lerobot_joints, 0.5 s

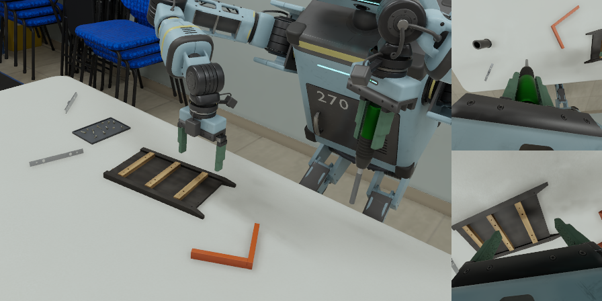R joints 140 50 -118 121 -86 73 68, 439 -231 855, 0 0 -100, 1 100 0, 110. L joints 144 38 -84 99 112 -106 45, 479 180 1090, 0 0 -100, -35 -94 0, 31. Torso joints 356. Base. Camera 1225 407 1461, -70 -50 -50, -62 78 8
{"right_j1.pos": 139.7, "right_j2.pos": 50.2, "right_j3.pos": -117.6, "right_j4.pos": 121.2, "right_j5.pos": -86.0, "right_j6.pos": 73.0, "right_j7.pos": 67.8, "right_grip.pos": 100, "left_j1.pos": 143.8, "left_j2.pos": 37.7, "left_j3.pos": -84.2, "left_j4.pos": 98.7, "left_j5.pos": 111.8, "left_j6.pos": -106.4, "left_j7.pos": 44.8, "left_grip.pos": 28, "t1.pos": 356.5, "forward.pos": 0.0, "left.pos": 0.0, "turn_left.pos": 0.0}

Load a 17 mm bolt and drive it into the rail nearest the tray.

{"right_j1.pos": 139.7, "right_j2.pos": 50.3, "right_j3.pos": -117.6, "right_j4.pos": 121.2, "right_j5.pos": -86.1, "right_j6.pos": 73.0, "right_j7.pos": 67.8, "right_grip.pos": 100, "left_j1.pos": 143.9, "left_j2.pos": 37.6, "left_j3.pos": -84.1, "left_j4.pos": 98.6, "left_j5.pos": 111.9, "left_j6.pos": -106.5, "left_j7.pos": 44.8, "left_grip.pos": 0, "t1.pos": 356.5, "forward.pos": -0.1, "left.pos": -79.0, "turn_left.pos": -0.1}
